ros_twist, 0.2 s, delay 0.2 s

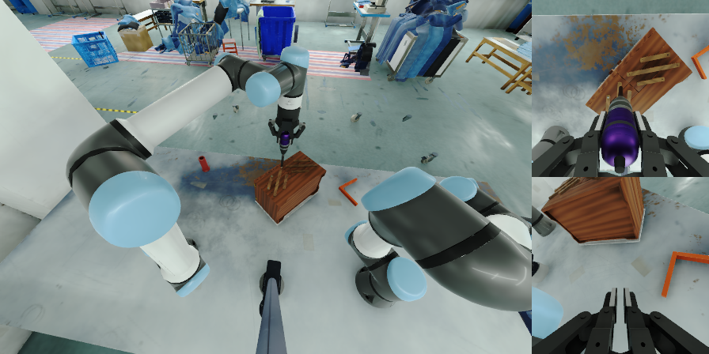R 366 -407 174, 11 74 -66, 82 -44 -36, 9. L 451 15 394, -1 1 -100, -1 -100 -1, 36. Camera -87 11 856, 60 9 -80, 15 -99 0

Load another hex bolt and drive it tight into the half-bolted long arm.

right_twist: {linear: {x: -0.020, y: -0.152, z: -0.057}, angular: {x: -0.41, y: 0.33, z: -0.37}}
right_gripper: {position: 0.009}
left_twist: {linear: {x: 0.000, y: 0.000, z: 0.000}, angular: {x: 0.00, y: 0.00, z: 0.00}}
left_gripper: {position: 0.026}
